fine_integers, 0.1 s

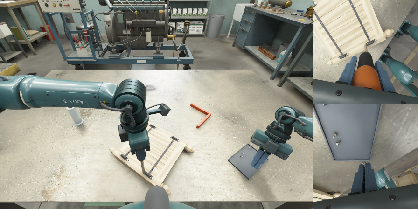R 377 -373 56, -35 35 -87, -65 -76 -4, 2. L 357 52 186, 1 -2 -100, -97 -26 0, 37. Base. Head 0 41. Camera 113 0 584, 76 0 -66, 0 -100 0
37666,-37338,5577,-26760,9746,6856,176,35728,5156,18624,24848,-19091,249,3679,0,0,0,2,7158

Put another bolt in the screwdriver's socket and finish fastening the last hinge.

37770,-34588,7486,-26803,6529,5754,0,35654,5155,18073,24822,-19078,180,2731,2,-2,-1,8,7158
